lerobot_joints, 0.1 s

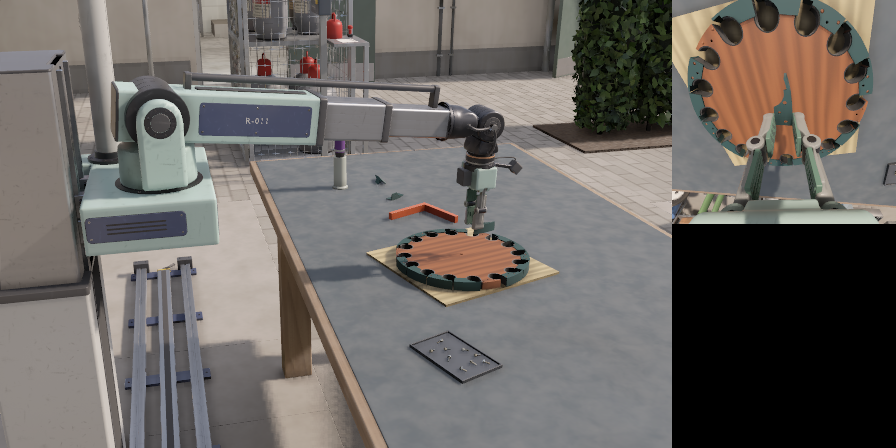R joints -8 83 124 124 2 -84 0, 741 101 113, -2 2 -100, 14 -99 -3, 20. Torso joints 695. Base. Camera 83 -1375 728, 21 91 -37, 97 -22 -1
{"j1.pos": -8.0, "j2.pos": 83.1, "j3.pos": 123.7, "j4.pos": 123.6, "j5.pos": 1.5, "j6.pos": -83.8, "j7.pos": -0.1, "grip.pos": 21, "t1.pos": 695.0, "forward.pos": 0.0, "left.pos": 0.0, "turn_left.pos": 0.0}

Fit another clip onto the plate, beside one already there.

{"j1.pos": -2.8, "j2.pos": 82.6, "j3.pos": 114.2, "j4.pos": 114.2, "j5.pos": 1.2, "j6.pos": -83.7, "j7.pos": -1.7, "grip.pos": 17, "t1.pos": 695.0, "forward.pos": 0.0, "left.pos": 0.2, "turn_left.pos": 0.0}
